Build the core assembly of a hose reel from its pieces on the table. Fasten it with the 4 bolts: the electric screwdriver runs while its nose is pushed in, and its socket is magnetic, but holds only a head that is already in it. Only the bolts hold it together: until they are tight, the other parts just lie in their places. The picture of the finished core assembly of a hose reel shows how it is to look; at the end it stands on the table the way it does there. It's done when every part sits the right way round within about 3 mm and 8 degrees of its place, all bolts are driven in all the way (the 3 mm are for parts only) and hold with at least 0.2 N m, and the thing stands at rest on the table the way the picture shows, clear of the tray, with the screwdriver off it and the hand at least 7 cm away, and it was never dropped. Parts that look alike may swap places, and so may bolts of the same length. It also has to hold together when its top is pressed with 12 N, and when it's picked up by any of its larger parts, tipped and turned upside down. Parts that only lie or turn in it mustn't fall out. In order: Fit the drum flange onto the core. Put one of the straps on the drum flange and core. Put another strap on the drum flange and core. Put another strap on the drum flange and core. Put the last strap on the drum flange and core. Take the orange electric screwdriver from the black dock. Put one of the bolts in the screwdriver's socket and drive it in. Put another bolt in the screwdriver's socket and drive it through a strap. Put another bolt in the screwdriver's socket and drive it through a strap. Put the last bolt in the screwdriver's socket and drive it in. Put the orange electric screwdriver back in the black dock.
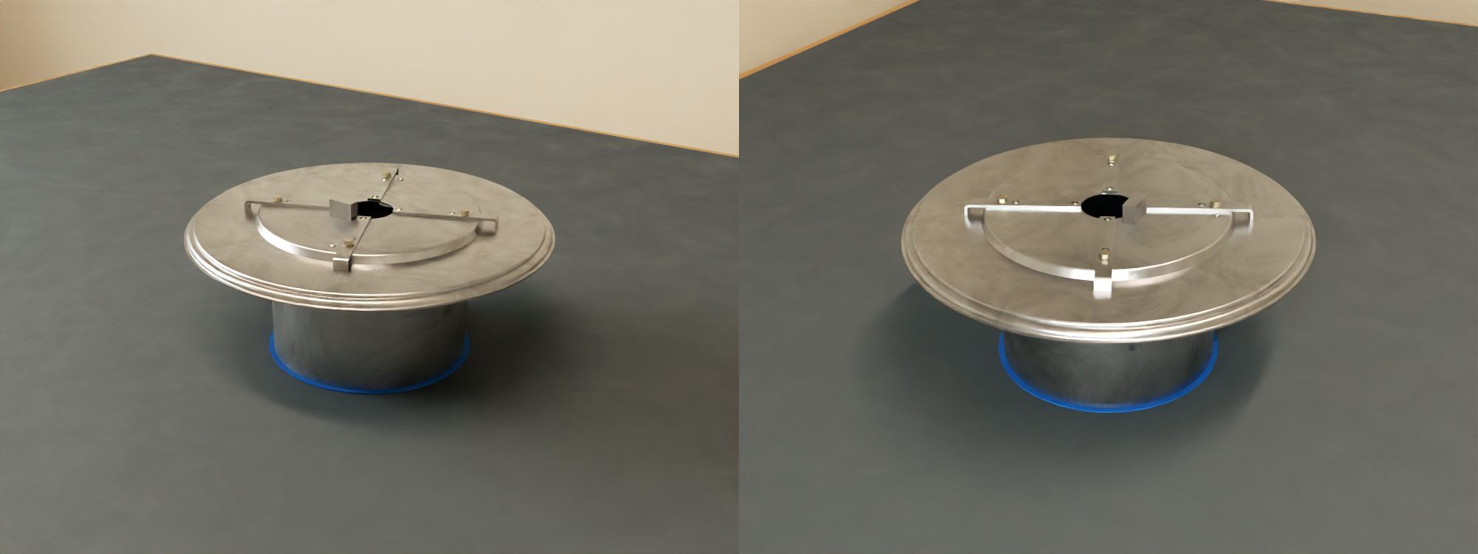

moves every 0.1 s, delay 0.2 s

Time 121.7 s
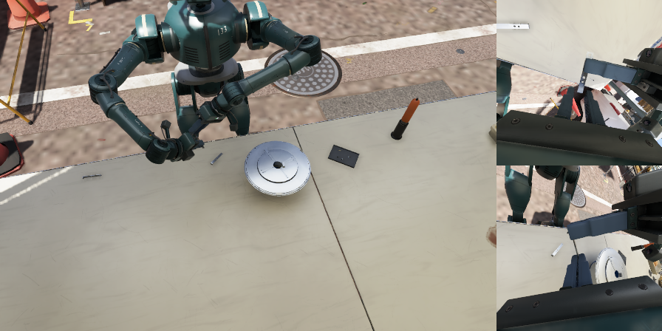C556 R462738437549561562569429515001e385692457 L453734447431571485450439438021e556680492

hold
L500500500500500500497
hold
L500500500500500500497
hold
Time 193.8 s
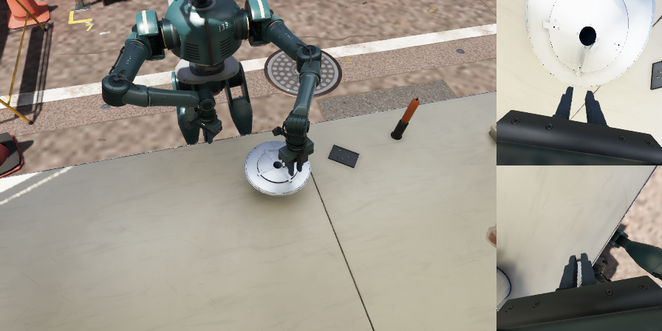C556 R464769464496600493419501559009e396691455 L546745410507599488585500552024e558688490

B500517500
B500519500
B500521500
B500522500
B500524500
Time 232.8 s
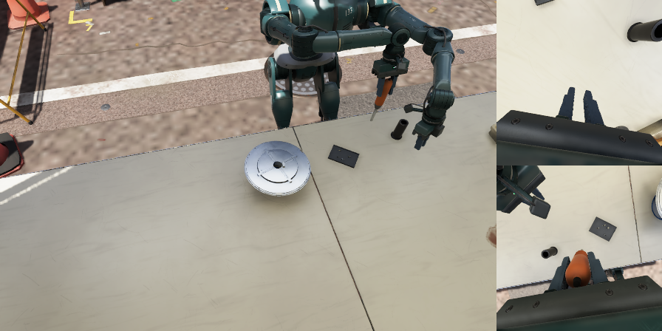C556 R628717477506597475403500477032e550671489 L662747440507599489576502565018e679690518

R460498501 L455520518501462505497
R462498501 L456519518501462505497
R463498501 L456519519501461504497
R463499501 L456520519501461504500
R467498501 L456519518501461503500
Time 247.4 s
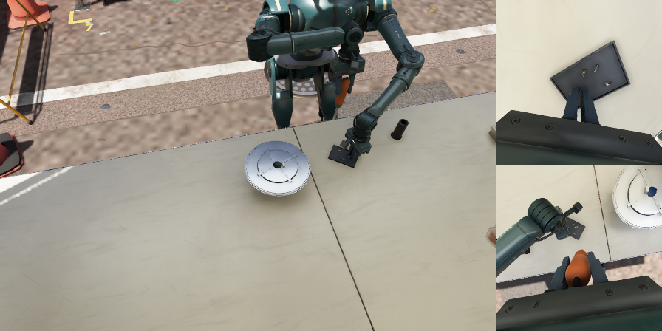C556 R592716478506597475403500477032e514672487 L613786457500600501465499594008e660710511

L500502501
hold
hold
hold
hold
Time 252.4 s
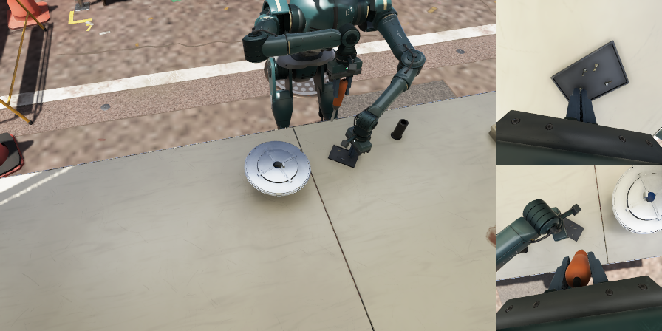C556 R588717475507597475404500472032e509674487 L613784457500600500465499594002e661709511

R473503479500487500500e472508509 L479482502495502520500
R476504482500489500500 L473483503494502524500e525507512
R482506486499492501500 L469487505493502527500
R487509490499494501500 L466489505492503529500
R493509495 L465492505492502529500
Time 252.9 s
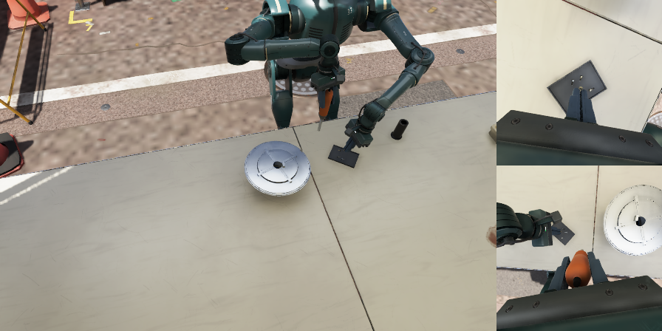C556 R574719465513597478413500451032e495679491 L604775458472596494468497595002e670709515

R497509498 L464493505492502529500
R500506500 L465493506492502529500
R500503500 L467494506491502529500
R500501501 L469497506491502529500
L471500506491501528500
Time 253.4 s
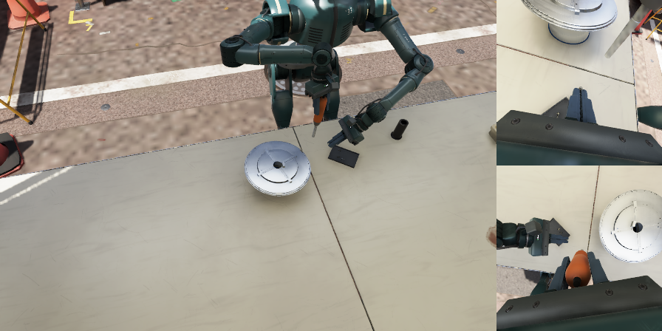C556 R571724462513597478416499446032e491682492 L585770461428567484474496597002e677725523

L476504505492501525500
L481505504493500520500
L487505503495500515500
L492504503497500509500
L496502501498500504500
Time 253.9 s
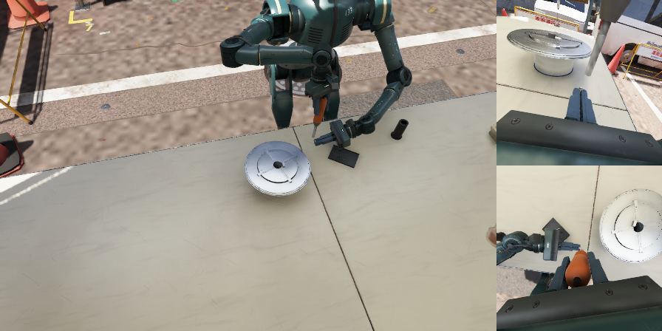C556 R571724462513597478415499447032e491682492 L571771463405525479478499598002e668749535

hold
hold
L500500501
hold
hold
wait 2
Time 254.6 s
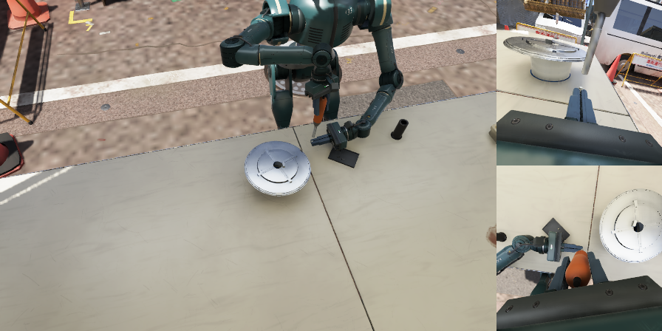C556 R571724462513597478415499447032e491682492 L569771464404516478478500598002e663753538

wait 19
L500498500
L500496500
L500495500
L499494500
L499492500
L500491500
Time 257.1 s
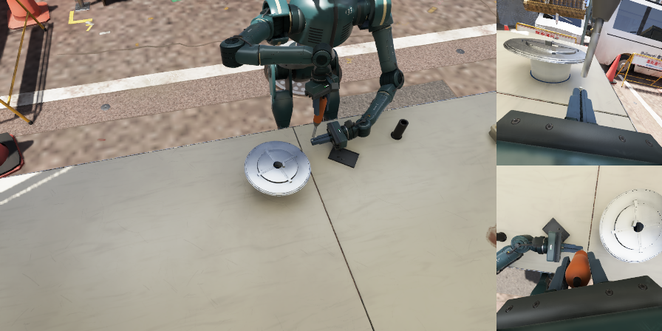C556 R571724462513597478415499447032e491682492 L569770464404516478478500598002e664753538

L501492499
L500493499
L500494500
L500495500
L500496500
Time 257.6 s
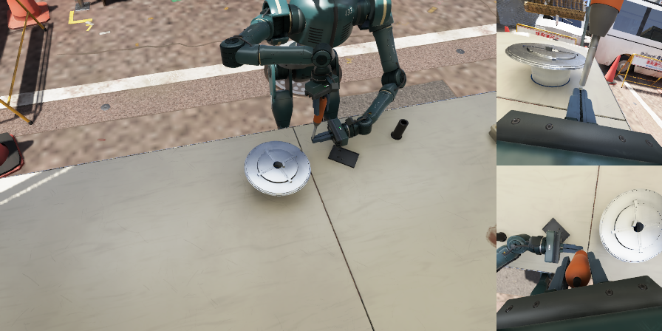C556 R571724462513597478415499447032e491682492 L569766464404516478478500598002e665751537

L500496500
L500496500
L500495500
L500495500
L499495500
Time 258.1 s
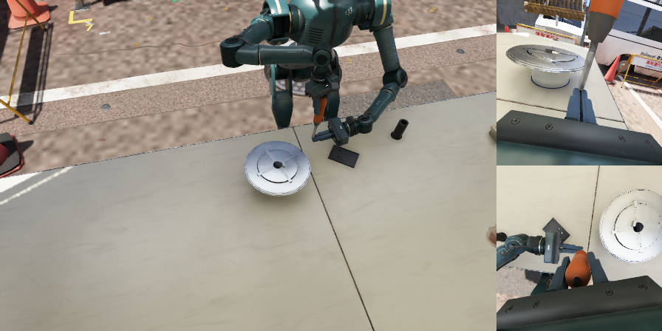C556 R571724462513597478415499447032e491682492 L569764464404517478478500598002e666750536

L499495500
hold
L500496500
L500496500
hold
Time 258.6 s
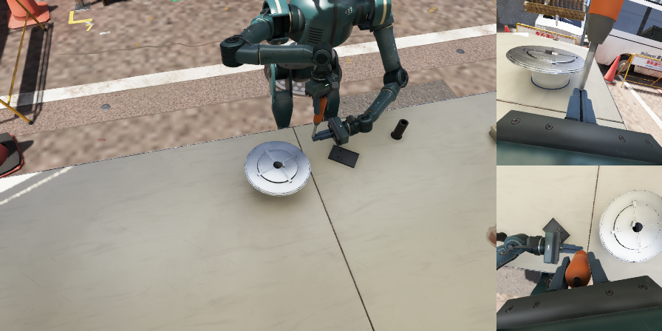C556 R571723462513597478416499447032e491682492 L569763464404517478478500598001e667750536

L500497501
hold
hold
R500502500500500499500
hold
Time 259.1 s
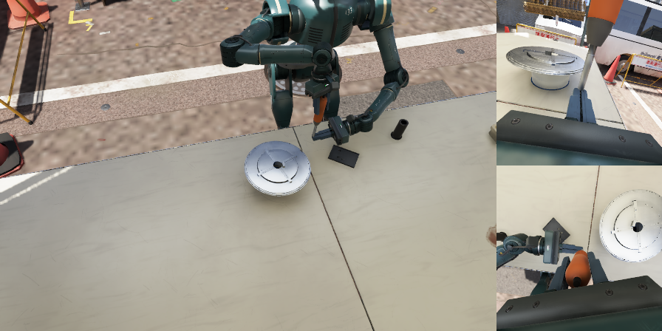C556 R571723462513597478416499446032e491682492 L569763464404517478478500598001e667749536

hold
L499499500
R501503500500500500500 L499501500
L500503500
hold
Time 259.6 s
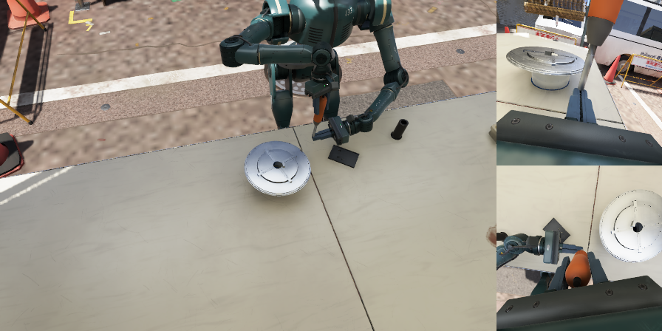C556 R571723462513597478416499446032e491682492 L569763464404517478478500598002e667750536

R500502500 L500502500
hold
hold
hold
hold
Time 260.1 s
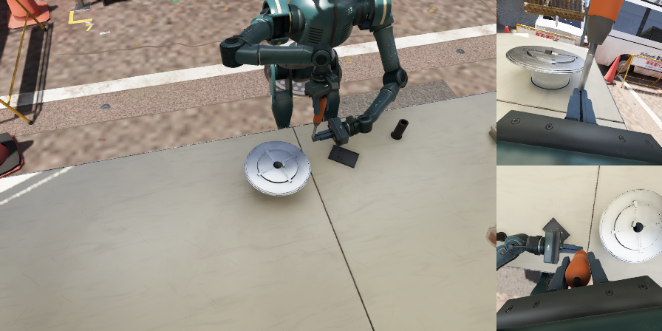C556 R571724462513597478416499446032e491682492 L569764464404516478478500598002e666750536

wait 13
L500500500500500500514
L500500500500500500508
hold
L501500500
L502500501
L504500501
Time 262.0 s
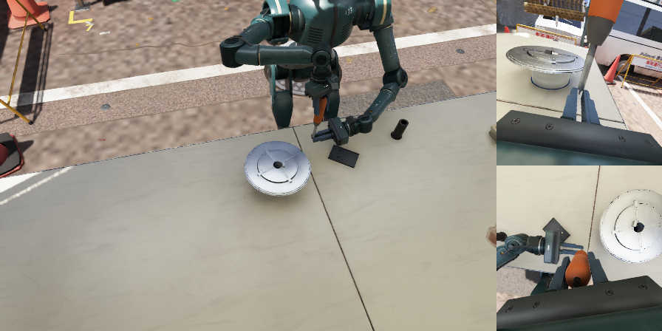C556 R571724462514597478416500446032e491682492 L569764464404516478478500598009e666750536

L505501501
L506502501
L507503502
L508504502
L507505502
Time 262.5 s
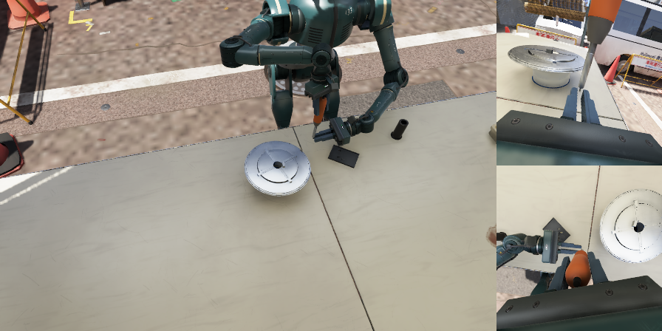C556 R571724462514597478416500446032e491682492 L571764464404516478478500598009e668750537

L505505501
L503503501
L502502501
hold
hold
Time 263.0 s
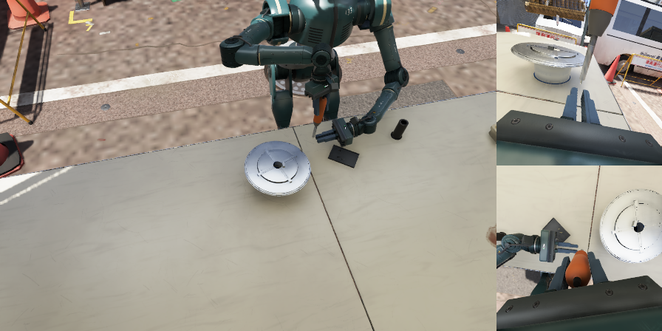C556 R571724462514597478416500446032e491682492 L574766465404516478478500598009e669751539

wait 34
R498497499 L503499501
R495494498500501500500 L508498504500500500503
R489489495500503500500 L512495509501500497503
R483484492500505500500 L514492515502500492497
R476481489500506500500 L512487521504500486500
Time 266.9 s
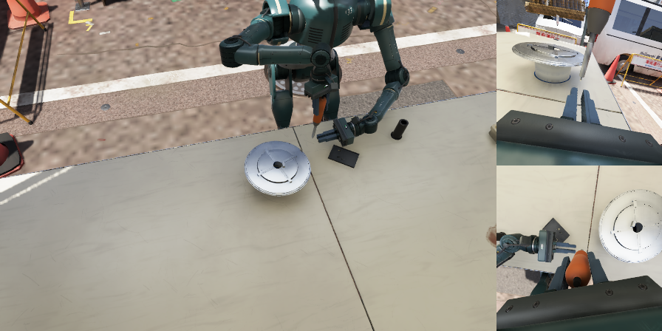C556 R570723462514597478415500447032e490682492 L576766465404516478478500598012e670751540

R471481487500507500500 L509485529505500481500
R467482485500507500500 L508484530506500478500
R464484484500507500500 L509486527507500476500
R463487484500507500500 L513492515508500474500e508445477
R463488483500508500500 L518500502508499473500
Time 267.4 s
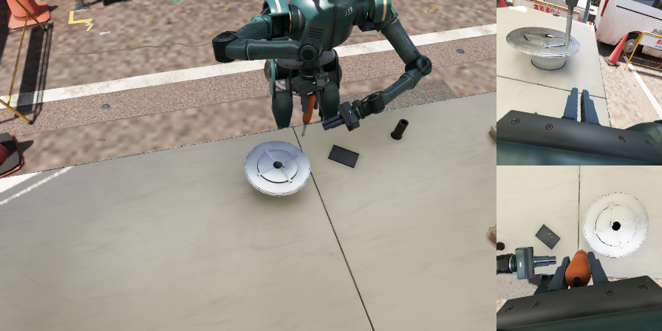C556 R557714456511597477410500456032e484681497 L582760478412543480477500597007e688733536

R463490483500508500500 L523509488508499473500
R464493484500508500500 L526517477508499473500
R465497484499507500500 L526521470507499473500
R466502485499507500500 L522524467507499473500
R472507488500506500500 L520526465507499473500
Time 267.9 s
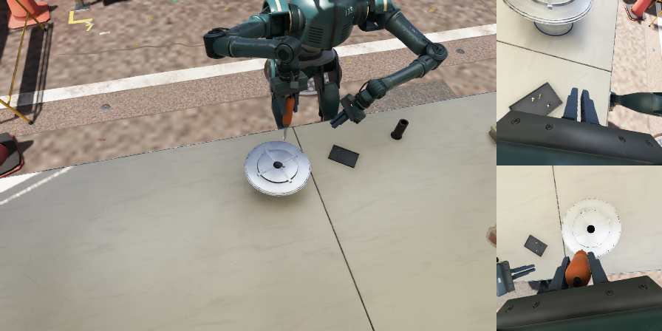C556 R537709447508597476405500469032e476681503 L592762476443581487475498597007e686711525

R480511492500504501500 L518526465506499473500
R489512496500502501500 L515525469505499476500
R496510499 L513523474504499481500
R499507500 L509520482502500487500
R500505500e499499502 L506517490501500492500
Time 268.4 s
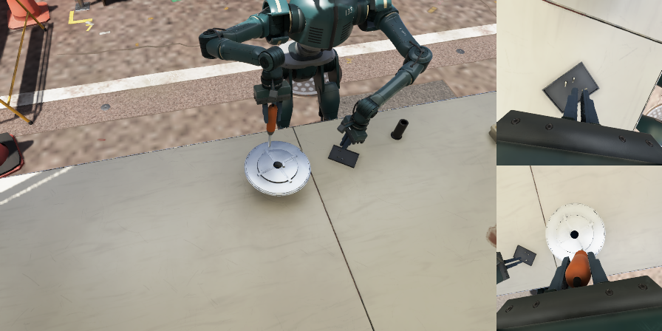C556 R524713441505597475402499478032e472684506 L602774459487599498472498596007e663706511

L502513496500500496500
R501499500 L501508498
L500504499
hold
hold
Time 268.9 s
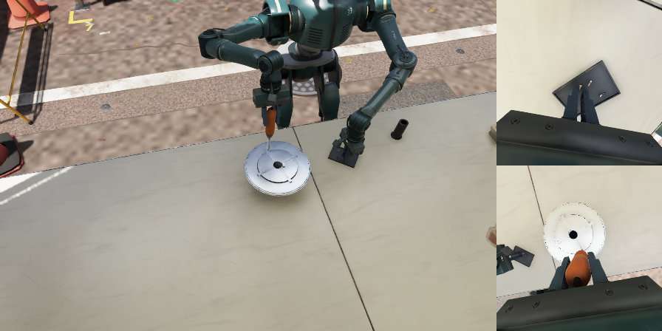C556 R524716441505597475402499478032e471685507 L605782453501600500472500596007e652709509

hold
hold
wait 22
R500500500
R500501500
R500502500
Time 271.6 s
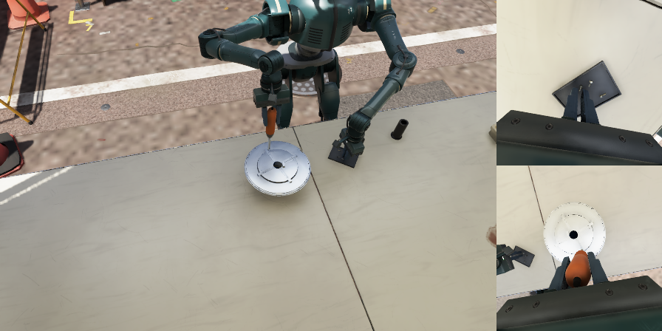C556 R524716441505597475402499478032e471685507 L605783453500600500472500596007e652709509

R500503501
R500504500
R500504500
R500504500
R500503500
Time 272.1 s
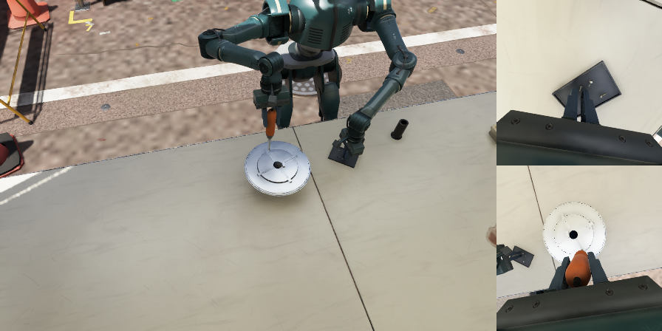C556 R524718441505597475402499478032e471685507 L605783453500600500472500596007e652709509

R500503500
R500502500
R500502501
R500502501
hold
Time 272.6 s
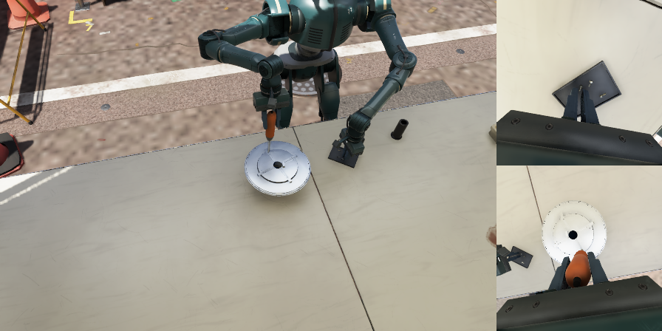C556 R524720441505597475402499478032e471686507 L605783453500600500472500596007e652709509

R500501500
hold
R500500500
hold
hold
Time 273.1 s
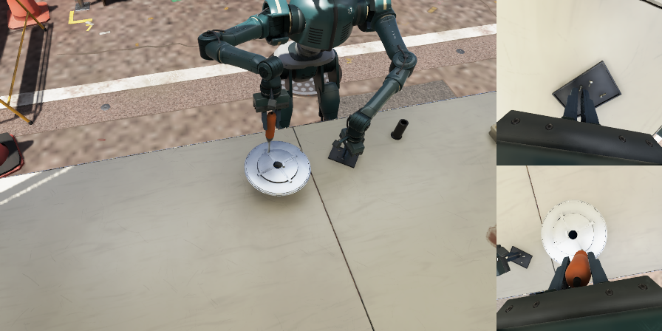C556 R524721441505597475402500478032e471686507 L605783453500600500472500596007e652709509

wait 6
R500500500
R499501500
R500503500
R500504500
R500506500
R500506500
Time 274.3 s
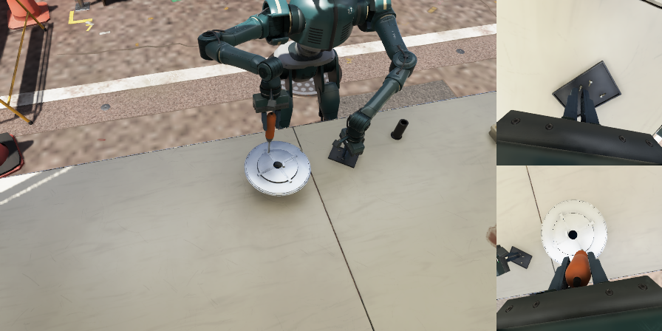C556 R524722441505597475402500478032e470687507 L605782453500600500472500596007e652709509

R500506500
R500506500
R500506499
hold
hold
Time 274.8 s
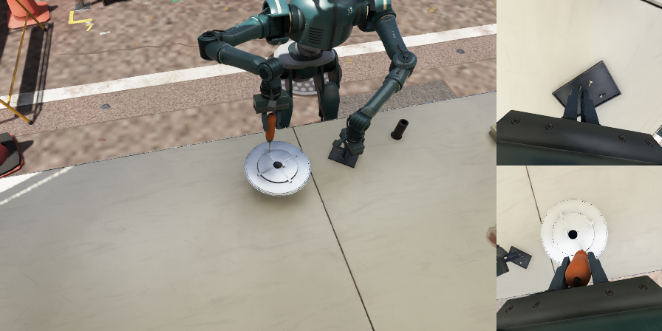C556 R524723441505597475402499478032e470687507 L605783453500600500472500596007e652709509

R499505500
hold
R500505499
R500505499
hold
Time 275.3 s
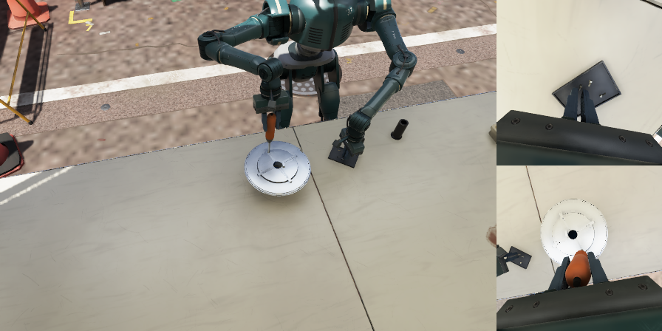C556 R524723441505597475402500478032e470687508 L605783453500600500472500596007e652709509

R499506500
hold
hold
hold
hold
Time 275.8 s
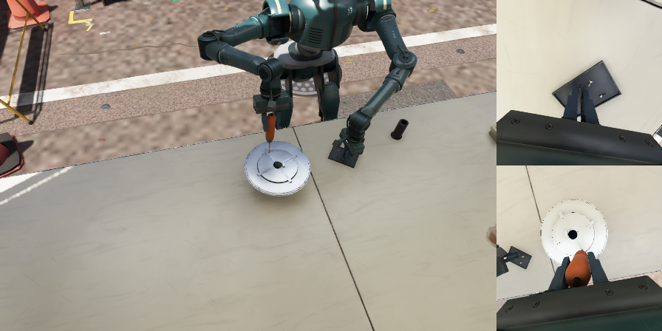C556 R524723441505597475403500478032e470687508 L605782453500600500472500596007e652709509

R499506500
hold
hold
R500505499
hold
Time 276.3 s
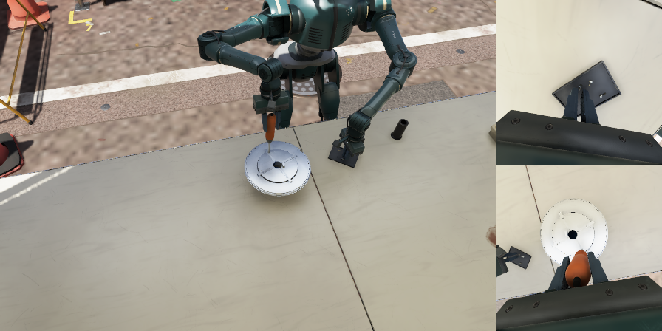C556 R524723441505597474403500478032e470687508 L605782453500600500472500596007e652709509

hold
hold
R499506500
hold
R500506499
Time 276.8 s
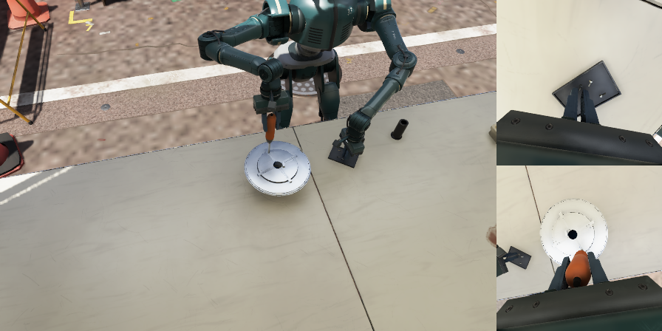C556 R524723441505597475402499478032e470687507 L605782453500600500472500596007e652709509

R500506499
R500506500
hold
hold
hold
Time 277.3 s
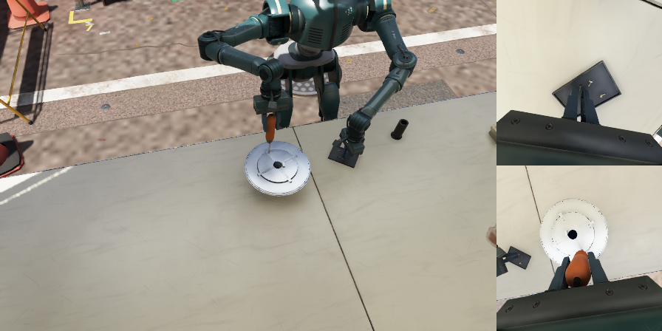C556 R524724441505597475402499478032e470687507 L605782453500600500472500596007e652709509

hold
hold
hold
hold
hold
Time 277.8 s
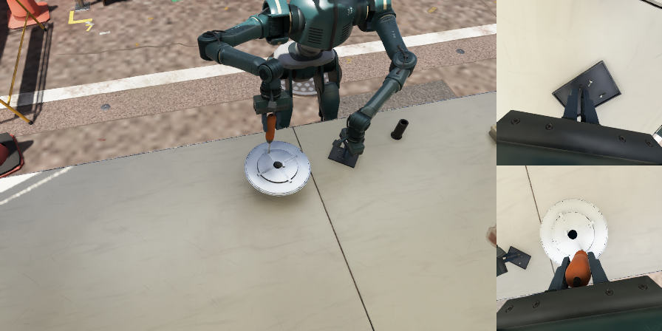C556 R524724441505597474403499478032e470687508 L605782453500600500472500596007e652709509

hold
hold
hold
hold
R500504499
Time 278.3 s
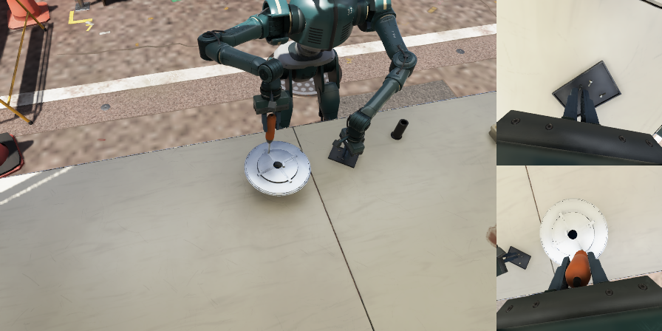C556 R524724441505597474402499478032e470687508 L605782453500600500472500596007e652709509

R500503499
R500501499
R500498499
R500496499
R500494500
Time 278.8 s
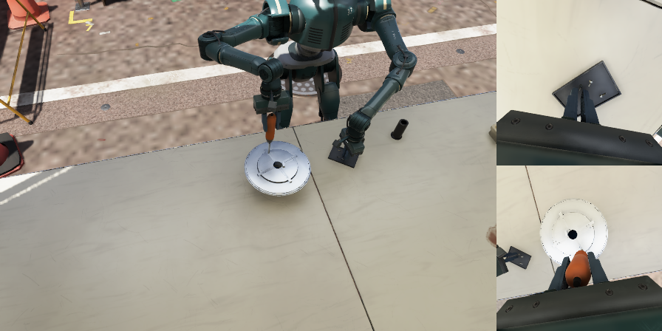C556 R524723441505597475402499478032e470687507 L605783453500600500472500596007e652709509

R500488500
R500485500
R500487500
R500491500
R500493500
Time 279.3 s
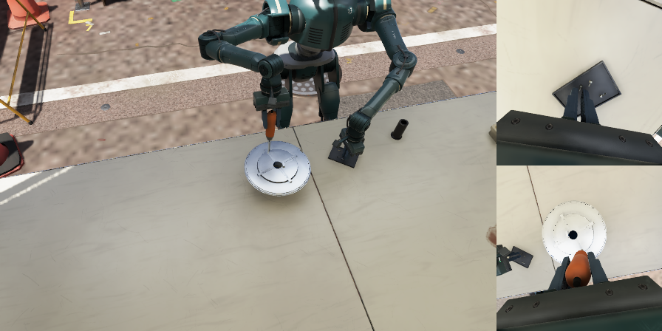C556 R524719441505597475402499478032e471686507 L605782453500600500472500596007e652709509

R500495501
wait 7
R500499500
hold
hold
hold
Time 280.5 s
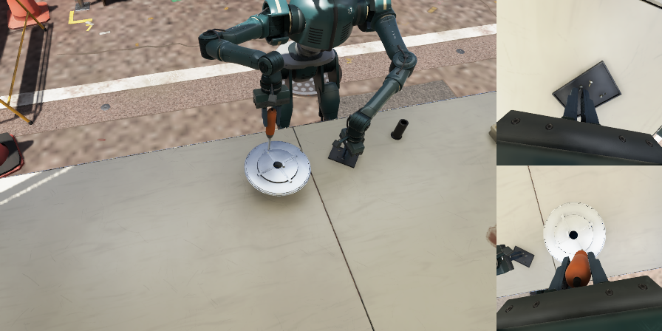C556 R524717441505597475402499478032e471685507 L605783453500600500472500596007e652709509

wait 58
L500501500
L501503501500501500500
L501504501500502500500
L501505500
L500505500500501500500
L500505501
L500503500
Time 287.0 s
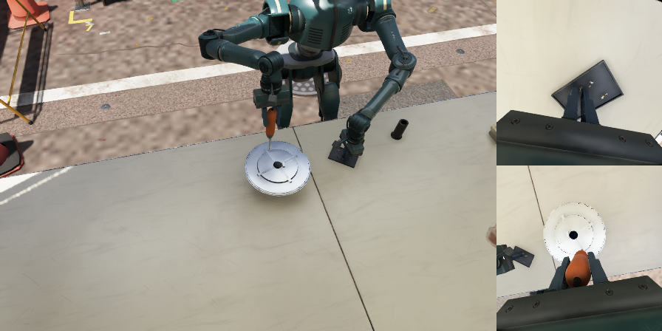C556 R524717441505597475402499478032e471685507 L606785453500600500474500596007e652710509

L500502500
L500501500
L500501500
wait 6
L500501500500500500493
hold
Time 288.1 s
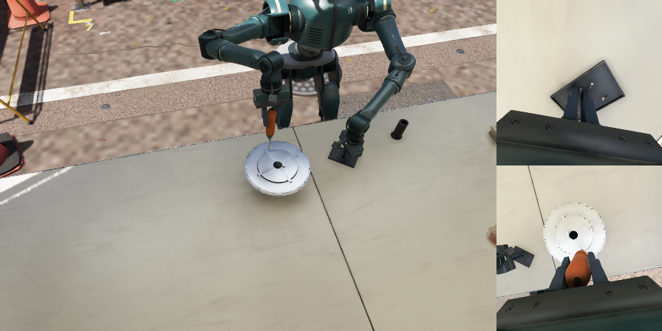C556 R524717441505597475402499478032e471685507 L606786453500600500474500597007e651711509

hold
hold
hold
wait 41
L500499500
L500496500
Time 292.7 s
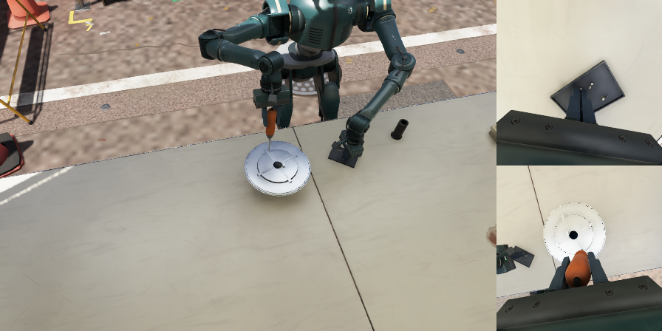C556 R524717441505597475402499478032e471685507 L606786453500600500474500597002e651711509

L500492500
L500489500500500501500
L499486499498499503500
L498483497496497505500
L496480494493496508500
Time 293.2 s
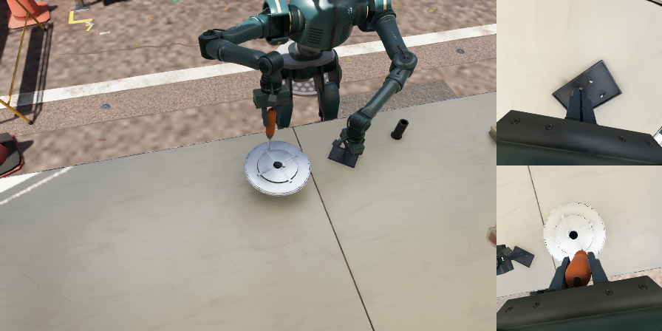C556 R524717441505597475402499478032e471685507 L605782453499600500474500597002e652709509

R501498500500501500500 L493478492490495512500
R503494500500502500500 L492477491488494515500
R507489498500504500500 L491477490488493516500
R515485496501508500500 L489477488487493517500
R524485494501513500500 L487480486487493518500e519502508
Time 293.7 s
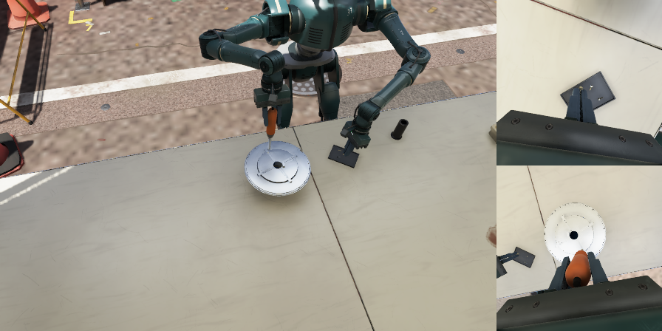C556 R525715441505597475402500480032e472685506 L602771450481597483465510593002e663706511

R535486492501517500500 L485485484488494518500
R541489491501520500500 L484488481489494518500
R544495489501522500500e541486477 L483492478489494519500
R544500489501523500500 L482494477489494520500
R545501489500522500500 L483497479489495519500
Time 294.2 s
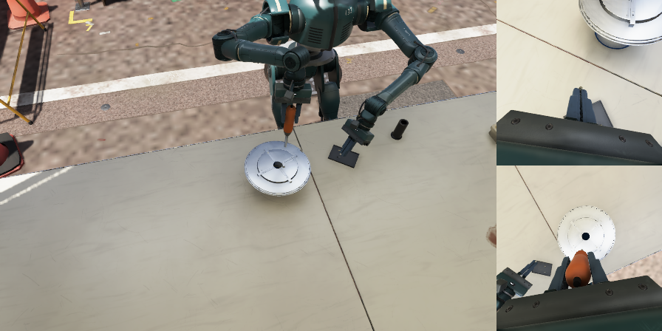C556 R541709437498597477400500509032e485679497 L595763441456580459449515585002e672708515

R546502489500522500500 L484500482489495520500
R545504489499522500500 L486506485489496520500
R542507489499522500500 L489510487490496519500
R537510490498520501500 L492513491491497518500
R533511491498517501500 L493514493492498516500
